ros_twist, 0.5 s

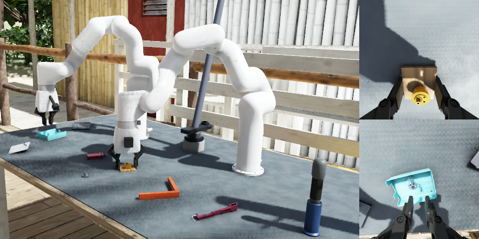R 402 -605 92, 0 0 -100, 100 -8 0, 23. L 397 -17 22, 0 0 -100, -85 53 0, 58. Camera 1287 1016 518, -74 -64 -22, -66 75 4

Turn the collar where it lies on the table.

right_twist: {linear: {x: 0.000, y: 0.000, z: 0.000}, angular: {x: 0.00, y: 0.00, z: 0.00}}
right_gripper: {position: 0.023}
left_twist: {linear: {x: 0.000, y: -0.001, z: 0.007}, angular: {x: -0.01, y: 0.01, z: 0.82}}
left_gripper: {position: 0.049}
